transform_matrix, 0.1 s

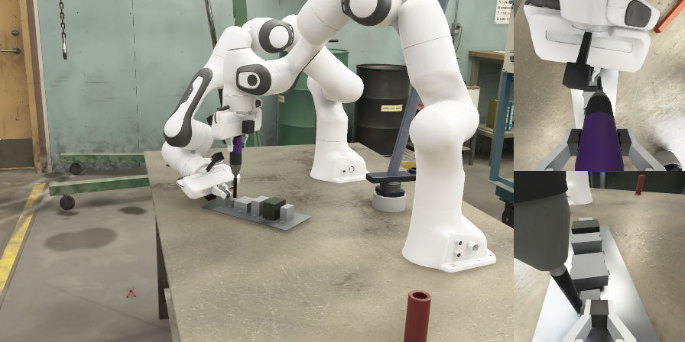R 497 -94 803, -53 78 -34, 83 55 -2, 0. L 463 -94 953, 2 -1 -100, -75 -66 -1, 37. Camera 793 1524 1346, -23 -93 -27, -97 23 1
right matrix: -0.170 0.833 -0.526 0.497 0.300 0.552 0.778 -0.094 0.939 -0.025 -0.344 0.803; gripper: 0.000
left matrix: 0.660 -0.751 0.015 0.463 -0.751 -0.660 -0.007 -0.094 0.016 -0.007 -1.000 0.953; gripper: 0.037

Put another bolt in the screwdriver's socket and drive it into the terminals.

right matrix: -0.169 0.834 -0.526 0.496 0.303 0.552 0.777 -0.095 0.938 -0.028 -0.346 0.801
left matrix: 0.659 -0.752 0.008 0.462 -0.752 -0.660 -0.004 -0.094 0.008 -0.003 -1.000 0.950; gripper: 0.000
